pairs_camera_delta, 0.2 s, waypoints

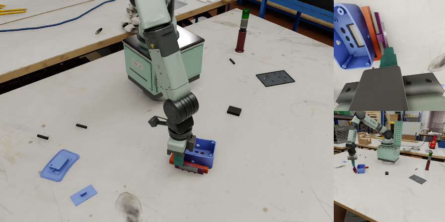R 37 158 981, 0 76 65, -30 62 -73, 0. Camera 816, 0 -76 -65

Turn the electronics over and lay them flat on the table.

position x=-2 y=+7 z=-1 rotation rx=+0.0 ry=+0.2 rz=-0.2
